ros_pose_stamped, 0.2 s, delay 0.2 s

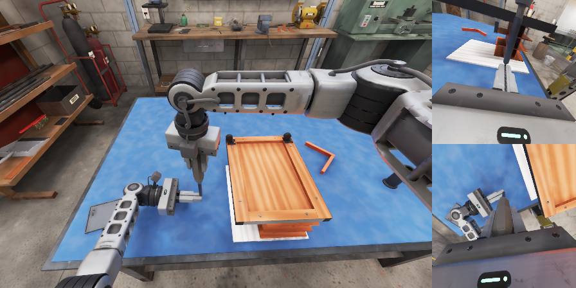R 399 49 1011, 0 1 -100, -21 -98 -1, 29. L 402 59 833, 0 -100 -10, -100 0 0, 2. Base. Head 0 45. Camera 122 0 1366, 71 0 -71, 0 -100 0
right_pose: {position: {x: 0.3987, y: 0.0489, z: 1.0108}, orientation: {x: -0.994, y: 0.107, z: -0.002, w: 0.003}}
right_gripper: {position: 0.0288}
left_pose: {position: {x: 0.4020, y: 0.0585, z: 0.8325}, orientation: {x: 0.525, y: -0.522, z: 0.475, w: 0.476}}
left_gripper: {position: 0.0018}
base: {forward: 0.0000, left: 0.0000, turn_left: 0.000}
head: {pan: -0.001, tilt: 0.785}

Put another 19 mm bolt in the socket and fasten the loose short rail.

right_pose: {position: {x: 0.3987, y: 0.0491, z: 0.9990}, orientation: {x: -0.994, y: 0.107, z: -0.002, w: 0.003}}
right_gripper: {position: 0.0000}
left_pose: {position: {x: 0.4023, y: 0.0583, z: 0.8340}, orientation: {x: 0.524, y: -0.521, z: 0.477, w: 0.476}}
left_gripper: {position: 0.0028}
head: {pan: -0.003, tilt: 0.785}
